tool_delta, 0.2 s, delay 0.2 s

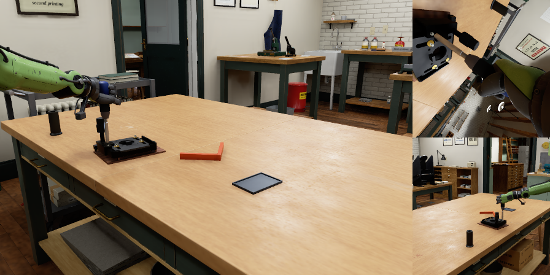R -266 191 1094, 82 16 54, -56 18 81, 0, tips 36 61 104, 19 35 72, 5 34 72, -9 29 68. Base. Camera 389, 0 29 96, 100 1 0

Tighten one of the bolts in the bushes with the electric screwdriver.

R467509534502501500500t499503499i500510486m500508481r499511482 B500500500
